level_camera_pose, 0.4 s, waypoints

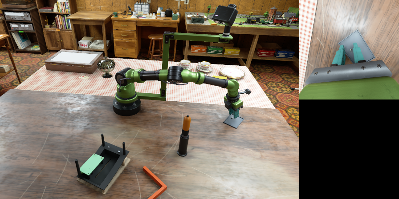R 503 722 968, 31 94 14, 41 0 -91, 28. Camera 1515, 1 55 84, 100 -2 0
R626681492531594514541500409028

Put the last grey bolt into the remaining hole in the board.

R626682492531594515542500409036
